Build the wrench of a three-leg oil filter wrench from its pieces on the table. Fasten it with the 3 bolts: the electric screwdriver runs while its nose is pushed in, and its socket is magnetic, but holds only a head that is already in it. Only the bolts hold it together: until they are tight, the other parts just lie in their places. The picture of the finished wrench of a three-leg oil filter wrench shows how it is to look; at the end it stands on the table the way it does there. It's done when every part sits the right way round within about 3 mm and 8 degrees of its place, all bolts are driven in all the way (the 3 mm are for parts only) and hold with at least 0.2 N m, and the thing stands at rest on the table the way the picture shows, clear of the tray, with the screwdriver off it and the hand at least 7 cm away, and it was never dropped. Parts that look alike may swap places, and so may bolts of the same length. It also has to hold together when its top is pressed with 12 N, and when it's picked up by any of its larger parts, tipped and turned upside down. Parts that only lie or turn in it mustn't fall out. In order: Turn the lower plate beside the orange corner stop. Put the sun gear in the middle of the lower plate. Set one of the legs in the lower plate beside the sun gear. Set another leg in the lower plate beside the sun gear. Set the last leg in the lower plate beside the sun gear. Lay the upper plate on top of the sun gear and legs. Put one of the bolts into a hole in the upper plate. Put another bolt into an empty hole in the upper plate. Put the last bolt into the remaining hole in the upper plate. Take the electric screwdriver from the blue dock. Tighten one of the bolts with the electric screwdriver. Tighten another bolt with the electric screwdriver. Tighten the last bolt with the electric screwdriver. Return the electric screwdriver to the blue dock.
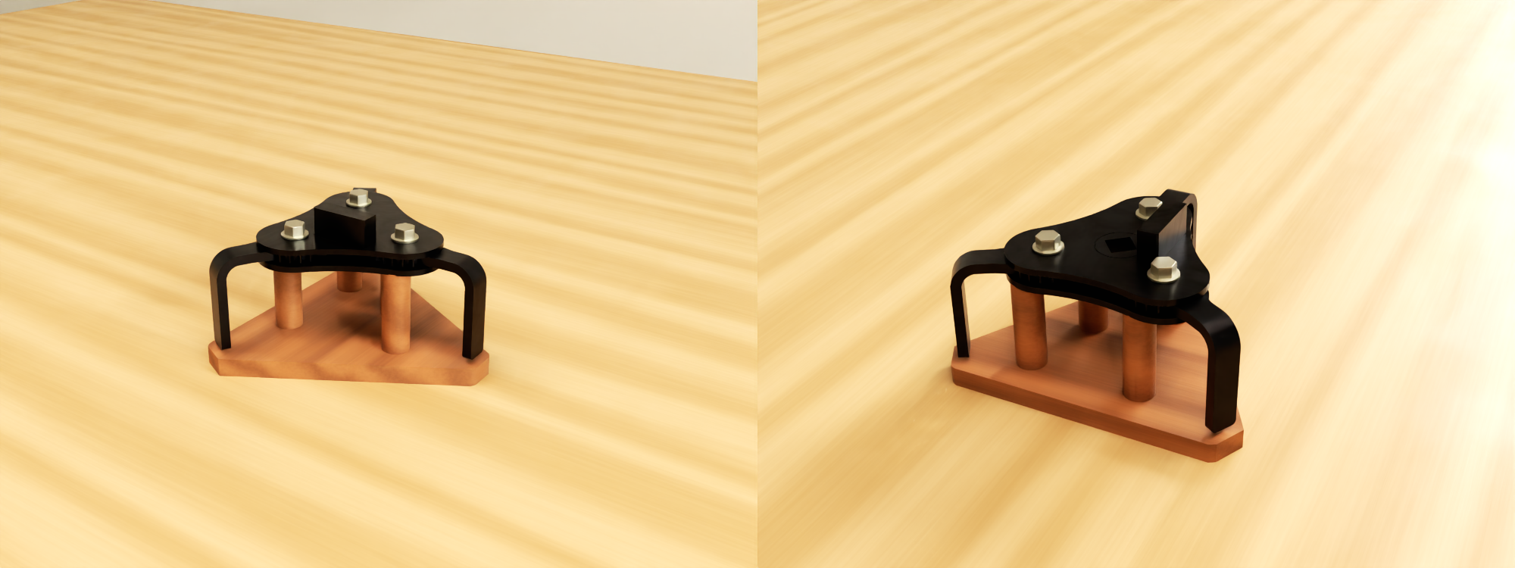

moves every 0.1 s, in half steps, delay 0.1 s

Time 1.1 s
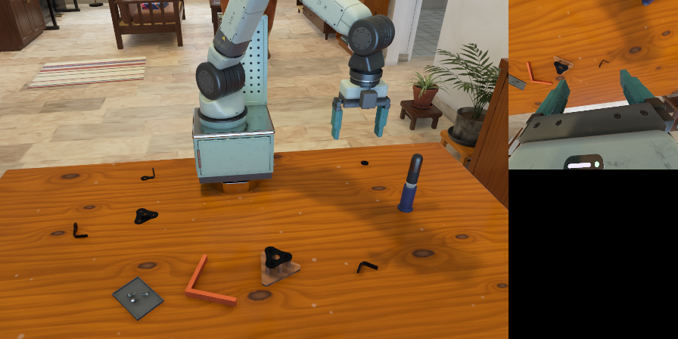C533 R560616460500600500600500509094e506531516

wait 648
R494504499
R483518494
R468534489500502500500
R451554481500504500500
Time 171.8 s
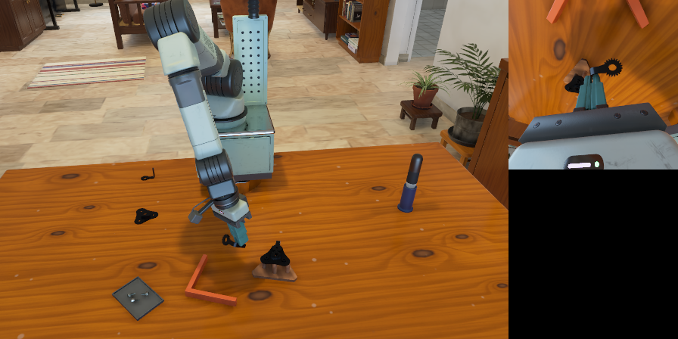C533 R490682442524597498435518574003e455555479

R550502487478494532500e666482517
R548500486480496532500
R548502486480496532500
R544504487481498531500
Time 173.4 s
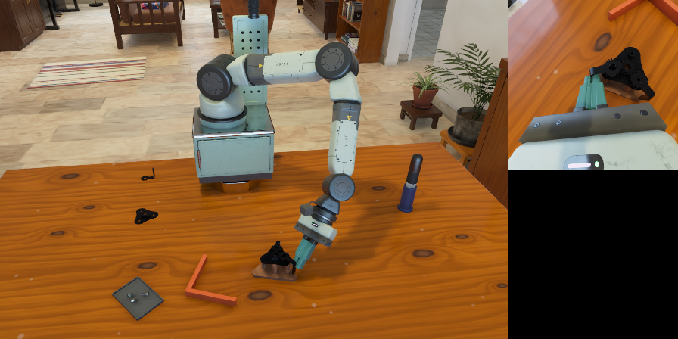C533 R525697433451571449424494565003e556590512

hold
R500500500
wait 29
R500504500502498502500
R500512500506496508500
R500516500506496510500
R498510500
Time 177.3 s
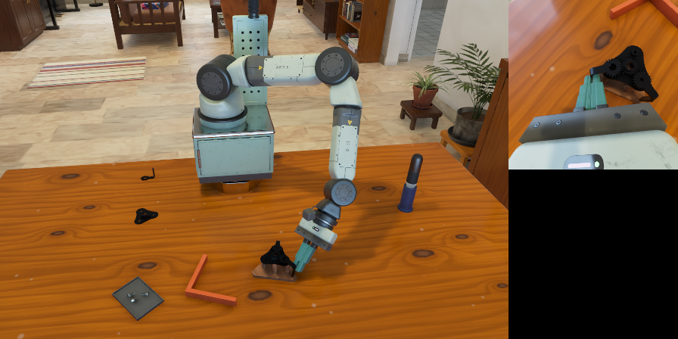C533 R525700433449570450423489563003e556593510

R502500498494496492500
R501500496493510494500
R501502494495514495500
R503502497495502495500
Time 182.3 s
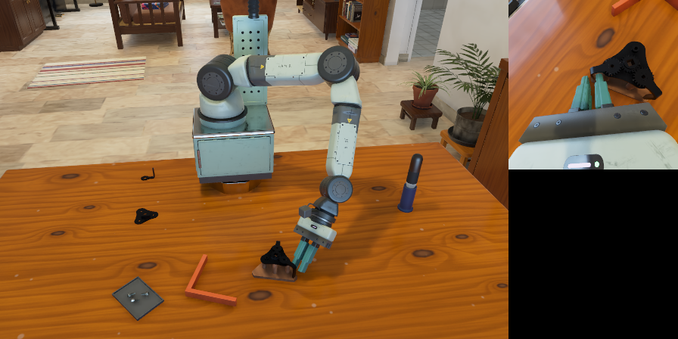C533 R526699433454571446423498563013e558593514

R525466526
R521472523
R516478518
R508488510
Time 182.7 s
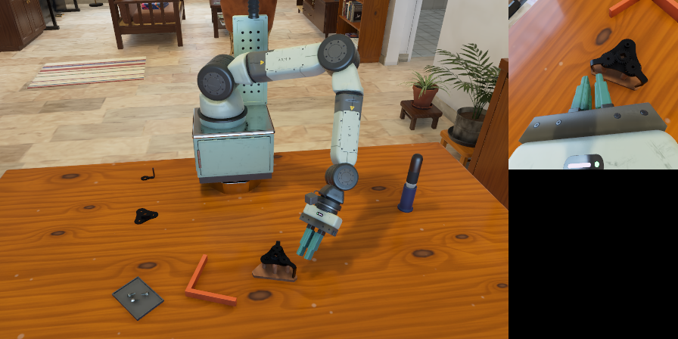C533 R530693439454571446423498563013e558587519

hold
hold
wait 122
R497494503500500498537
R489482514504500493500
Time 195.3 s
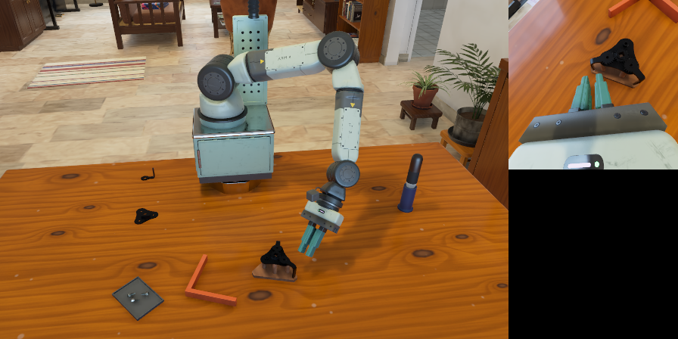C533 R531692439454571446423498563013e558585520

R474464523505500487500
R458448534508504481500
R442438538510508474500
R428436537511512470500
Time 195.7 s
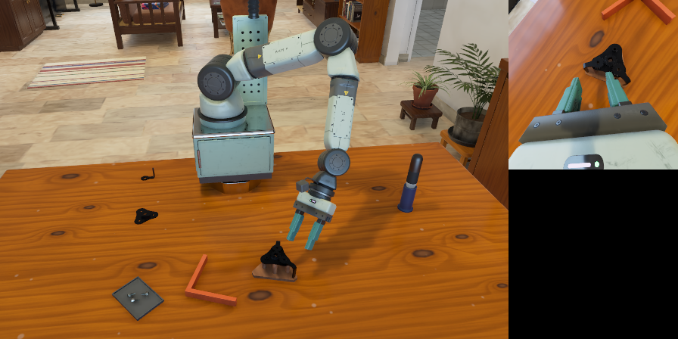C533 R526685444460576449423503564050e554574522

R419438533510516465500
R415448530510520463500
R416458526510524463500
R415466522512528466500
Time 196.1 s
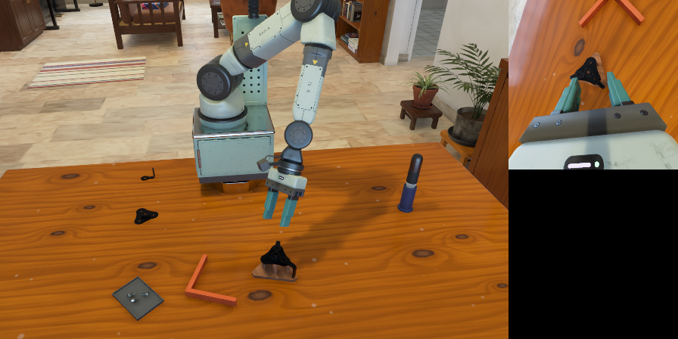C533 R512673450473586457431514571050e536552516

R416472518511528468500
R429482515510524474500
R442490512509522477500
R448494511509522479500
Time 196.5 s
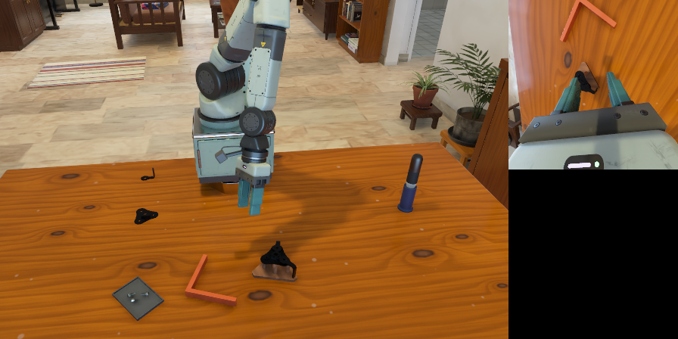C533 R495667455488594468451523584050e507537506

R450494511508522481500
R450494511508522481500
R450496511508524483500
R450496511508524483500
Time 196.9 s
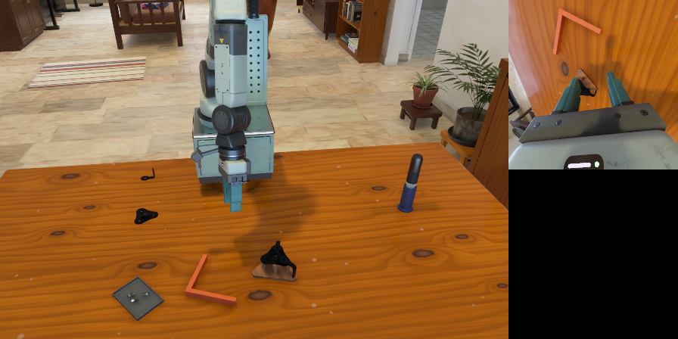C533 R483665457499597475470523593050e483532502

R450496513508526483500
R442496520508530481500
R439498527511534480500e393506527
R431496534513538478500
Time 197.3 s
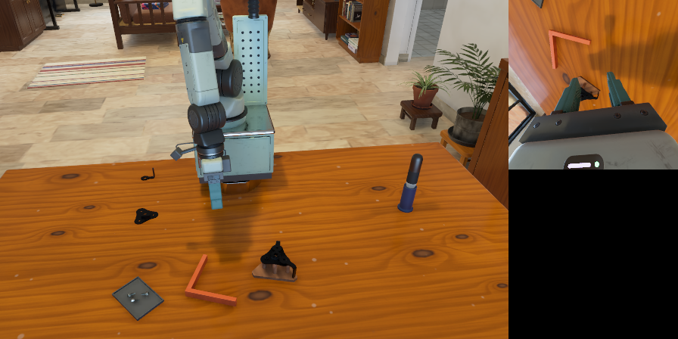C533 R472664460507598480491520598050e460532504

R423494542515544479500e402506552
R414490553517552477500
R415494561519556478500
R416498565521558480500
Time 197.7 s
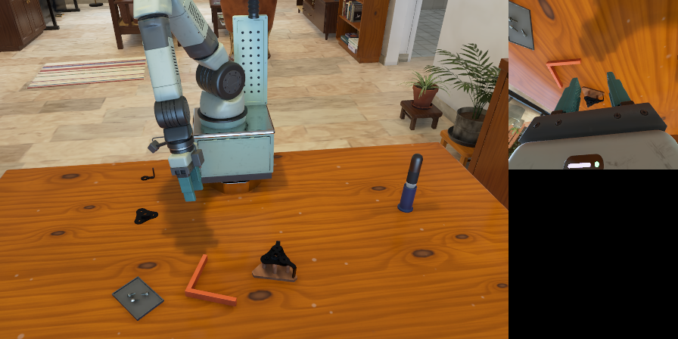C533 R456663469517598487526509596050e439533515

R415502569522560482500
R419500570524560485500
R420500574523560487500
R419500578523560489500
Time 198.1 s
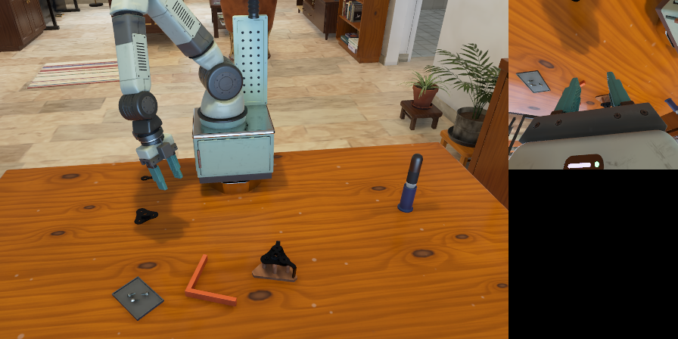C533 R439662483526596493564489576050e427535528

R421500577525560489500
R430500574526560492500
R433502579526560492500
R432506585526562494500
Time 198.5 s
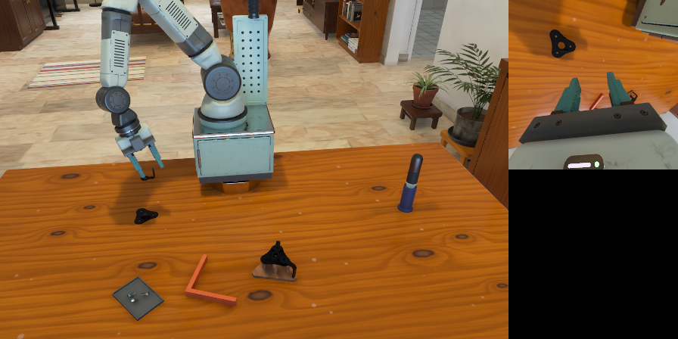C533 R423662499531595497588472539050e424535536

R432510585528562494500
R432512583530564492500
R432516583532568493500
R436518586536572496500
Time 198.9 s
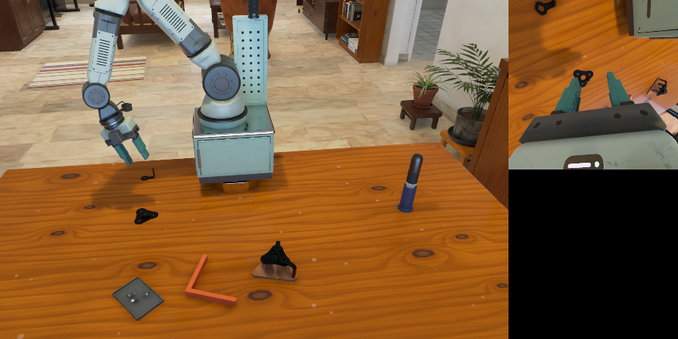C533 R408664517536593500593464489050e419538540

R447524589538576496500
R461534594542582497500
R491550586541582499500
R520560576541582501500
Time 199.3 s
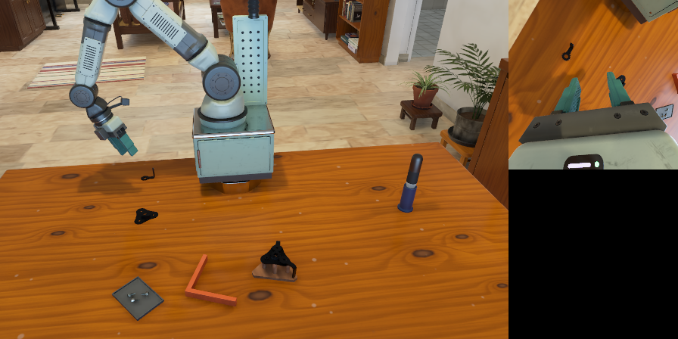C533 R397669536541591504569472433050e412544540

R537564564538578502500
R542562552534568504500
R535554535522542503500
R527544518510518502500
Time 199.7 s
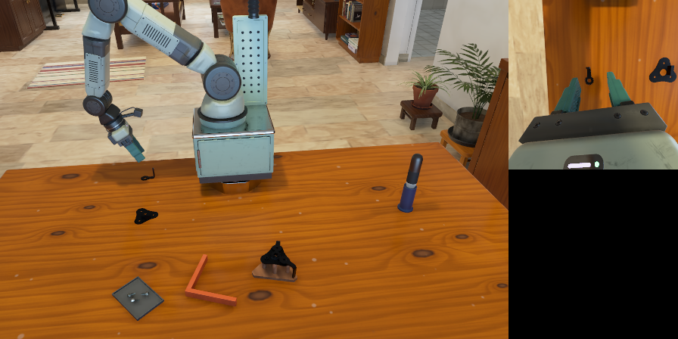C533 R403682550542590505521496402050e404552538

R513524507502506500500
hold
R500500500
hold
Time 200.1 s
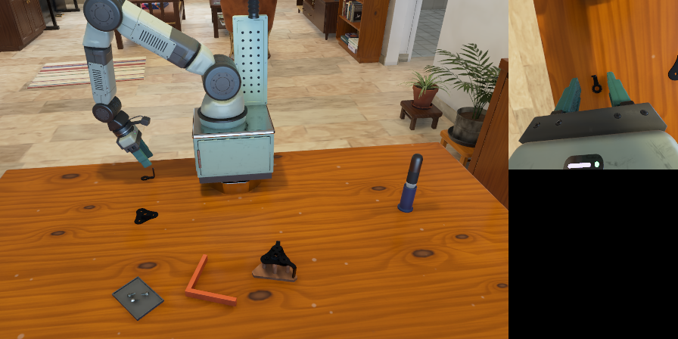C533 R406688553542590505512500401050e401557538

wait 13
R500500500500500500474
R502506500
R508516502
R514530503500500502500
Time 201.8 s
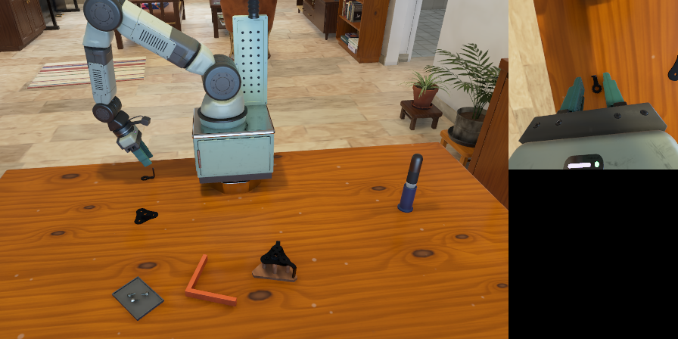C533 R406688553542590505512500401030e401557538

R520540504
R518538502
R513528499
R508520500
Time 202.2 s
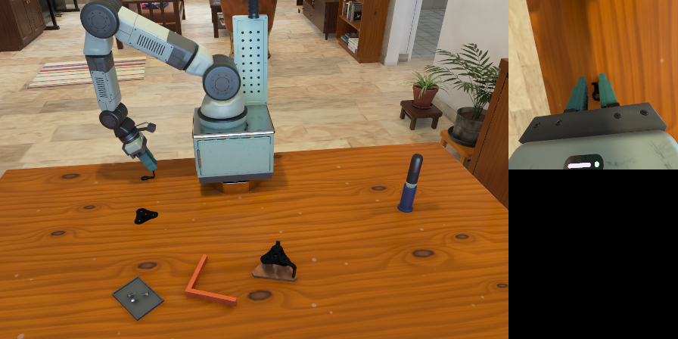C533 R410696553542591505512500401024e397562540

R508516502
R506510501
hold
R500502500
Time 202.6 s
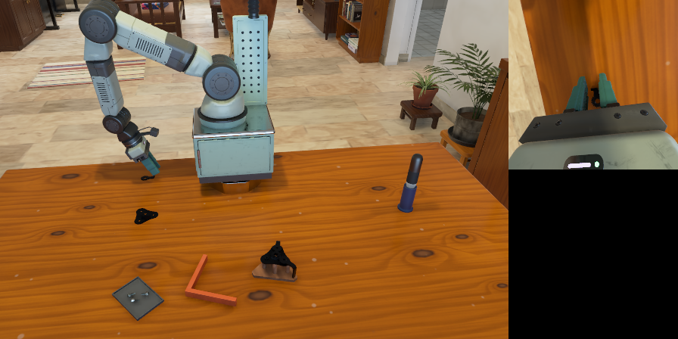C533 R411699553542591505512500401024e395565540

R498500500502500500486
hold
R500500500500500500500
hold
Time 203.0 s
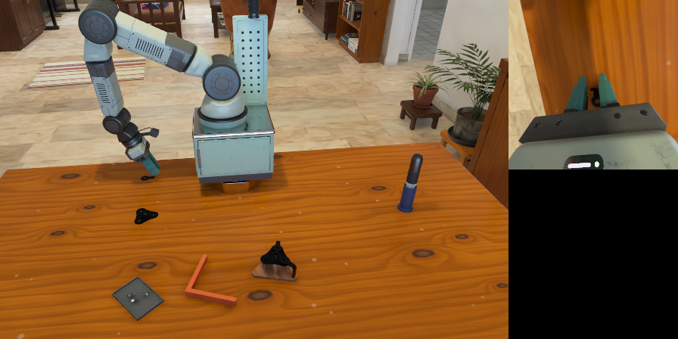C533 R411699553541591506512501401024e395565539

R500500500500500500497
hold
hold
R500500500500500500495
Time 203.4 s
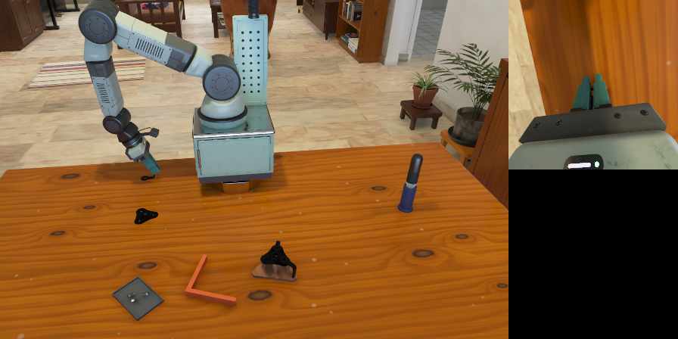C533 R411699553541591506512501401010e395565539

hold
R500500500500500500515
hold
hold
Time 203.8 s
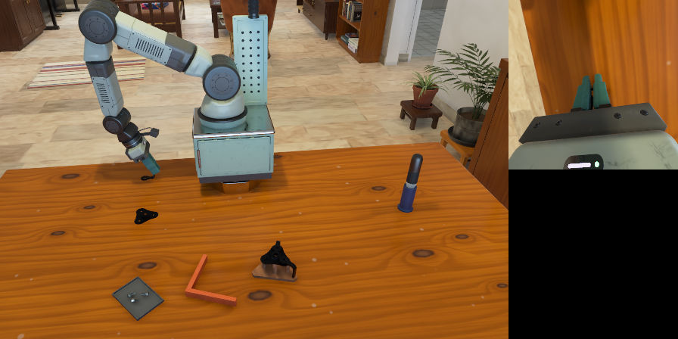C533 R411699553541591506512501401012e395565539

R500500500500500500490
R500492500
R500500500
hold
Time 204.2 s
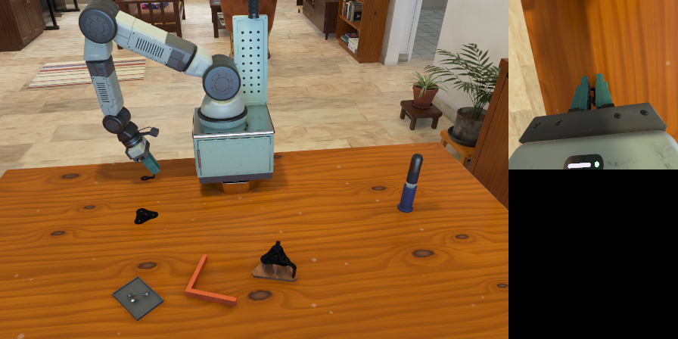C533 R411698553541591506512501401010e395565539

hold
hold
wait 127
R500500500
R500486500
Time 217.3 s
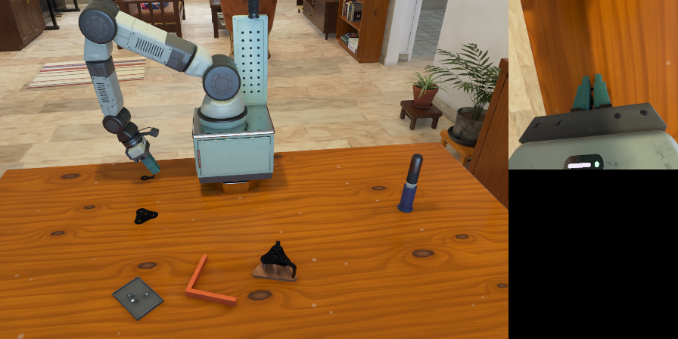C533 R411699553541591506512501401010e395565539

R498468498
R490456481
R481454459
R467466435
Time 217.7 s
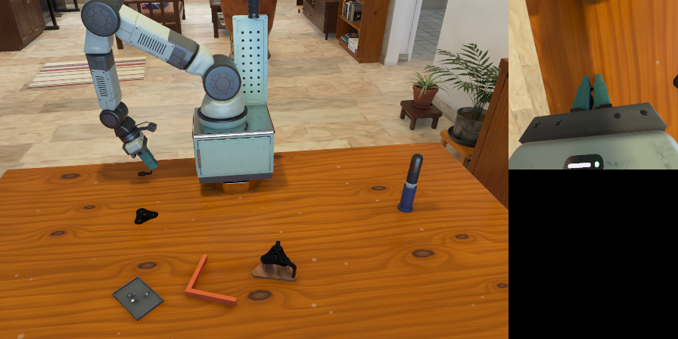C533 R410692551541591506512501401010e399560538

R455480416
R456486406
R463484399
R480484399500502500500
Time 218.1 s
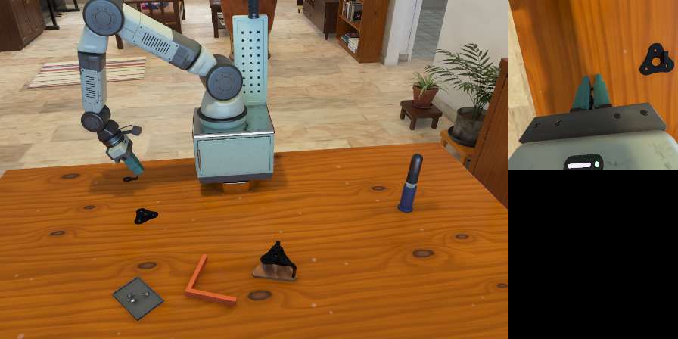C533 R401687533541591506512501401010e403557527

R493490396
R511494396
R529496400
R542496405
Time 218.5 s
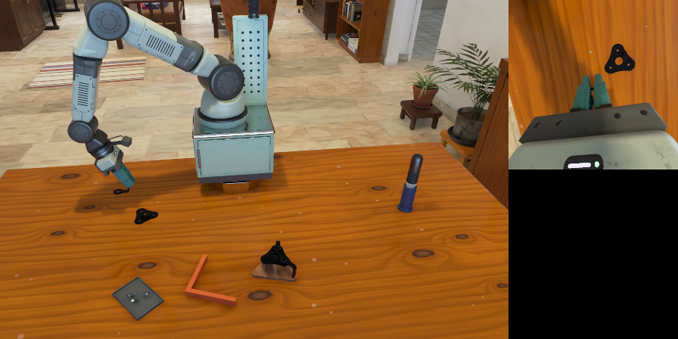C533 R401685512541591506511502401010e408557516

R551498409
R559498413
R565498412
R568500417
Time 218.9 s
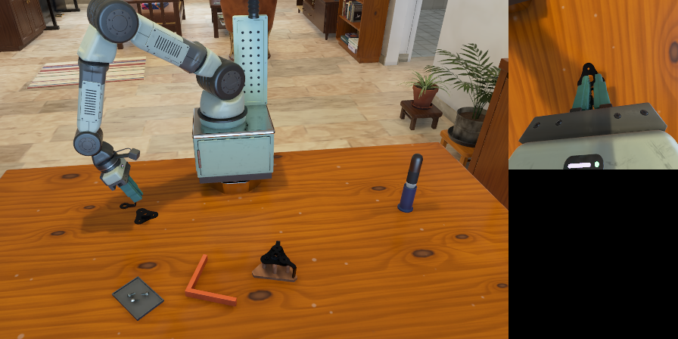C533 R413685492541591506511501401010e415556505

R569502421
R576504425
R585504431
R592506439500502500500
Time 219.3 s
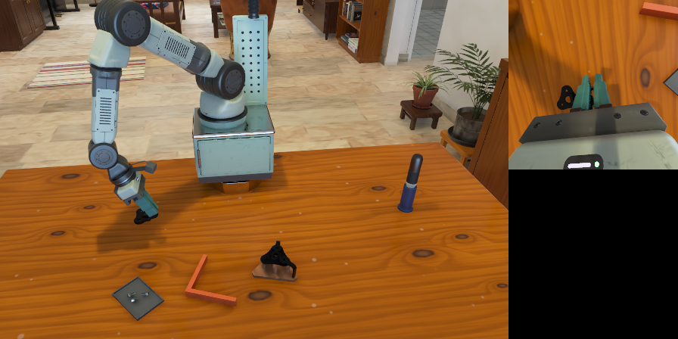C533 R428686476541591506511501401010e423556496

R594508447
R598508454
R602508464
R603512478
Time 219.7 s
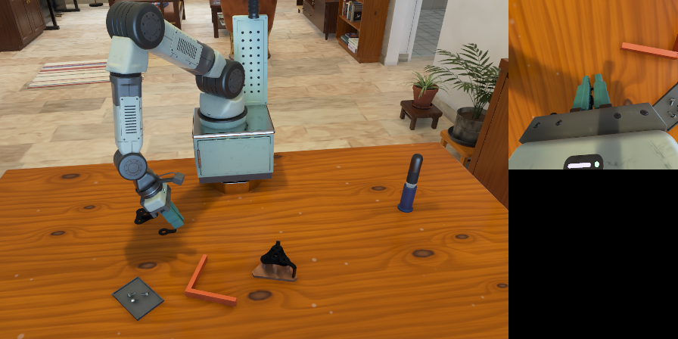C533 R448687465541591506510502401010e433557487

R604516493
R604522511
R600526522
R579526524500502500500
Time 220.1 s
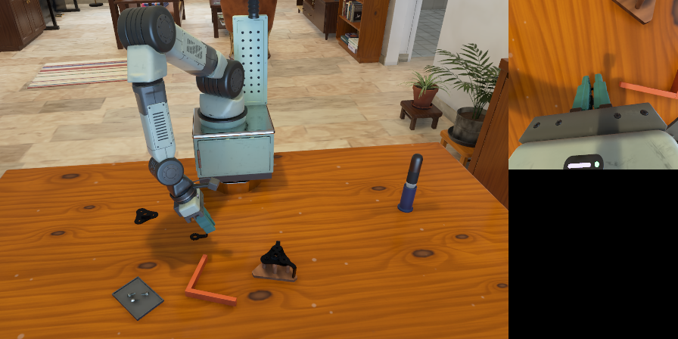C533 R470691465541591506510502401010e440558482

R563524520
R536526512
R513528505
R503524503
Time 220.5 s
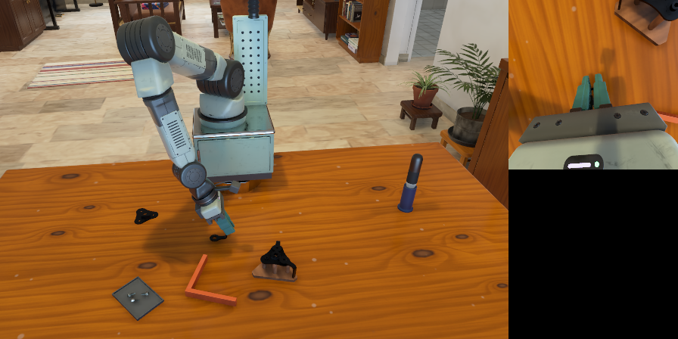C533 R481697469541591506510502400010e440564478

R502512500498500500514
R500504500
R498502500500500500500
hold
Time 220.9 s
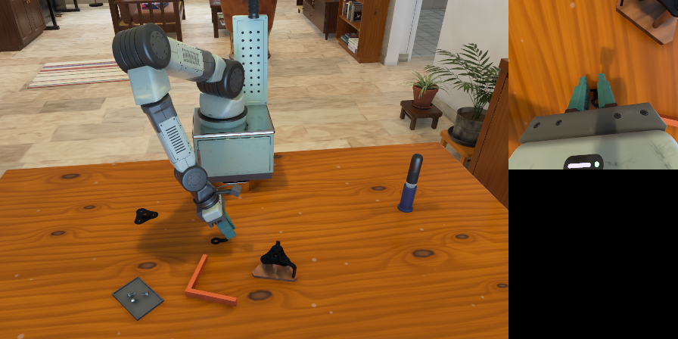C533 R482699469541591505510501400024e437568477

hold
R498502500498500516500
R498504500496500534500
R498506500495500548500
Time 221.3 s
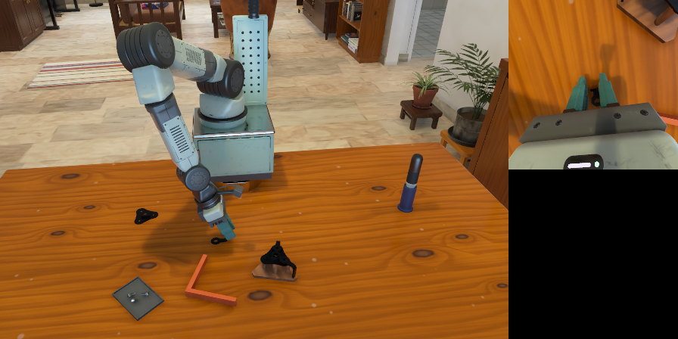C533 R481700469535594505510501400024e440567476

R498510502496500556500
R496510501494500562500e699486481
R494512499492500562500e696506495
R494512499494500562500e682526504
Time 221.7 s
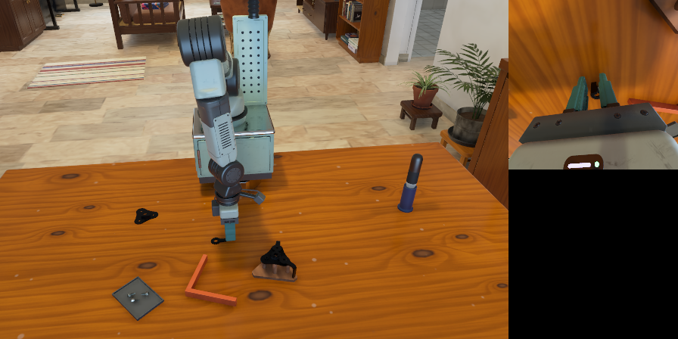C533 R481702469495600501509501400024e472562471

R497512497495498558500
R496510501497500549486
R498506502497500530500
hold
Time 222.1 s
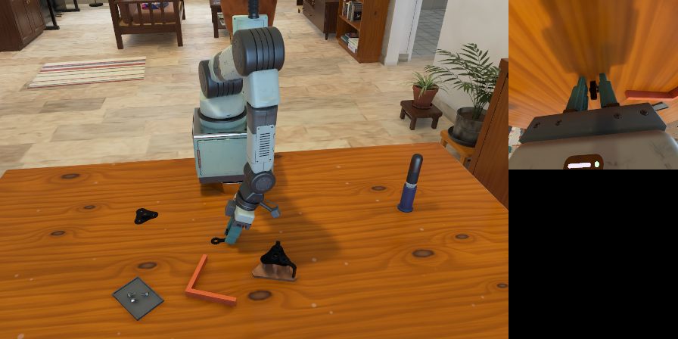C533 R480704469459591497509501400023e502568472

hold
R500500500500500500497
hold
hold
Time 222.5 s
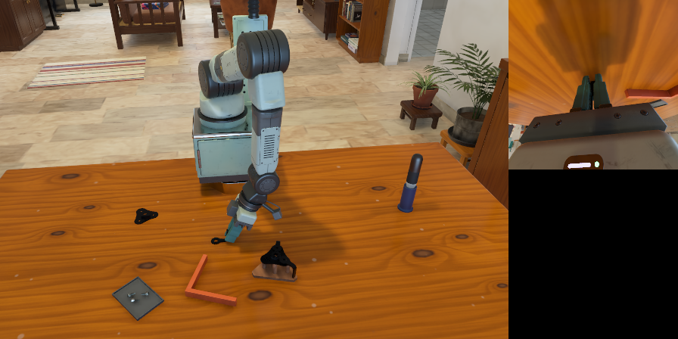C533 R480704469457590497509501400010e504570473

R500500500500500500495
hold
R500500500500500500514
hold
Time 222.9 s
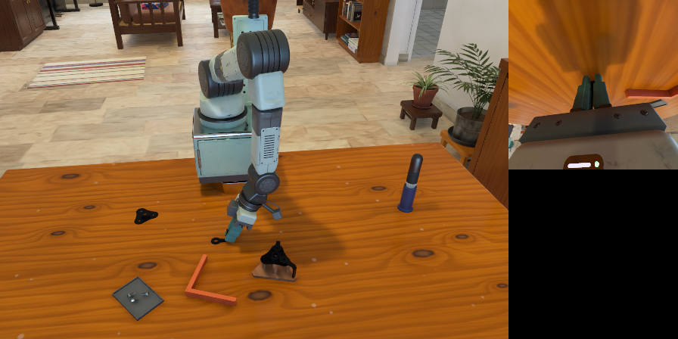C533 R480704469457590497509501400009e504570473

R500500500500500500496
hold
hold
hold
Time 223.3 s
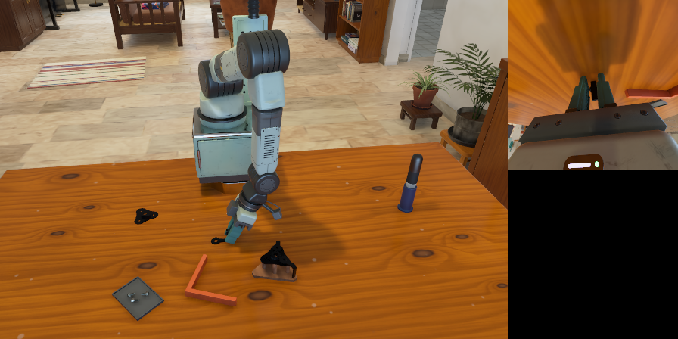C533 R480704469457590497509501400012e504570473

hold
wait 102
R500496500
R502478500
R504462499503498495500
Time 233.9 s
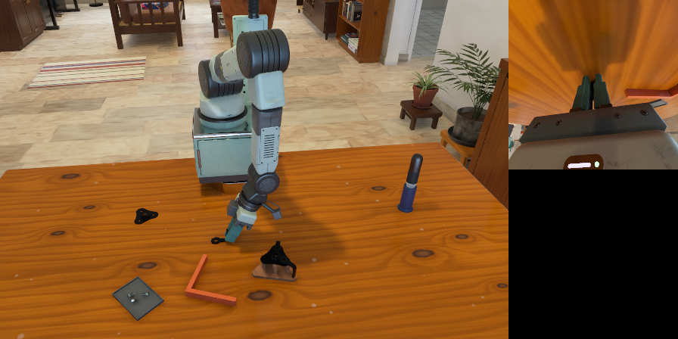C533 R480703469457590497509501400010e504569473

R512454501514496476500
R520456502524492458500
R522466503526490448500
R522480501524490446500
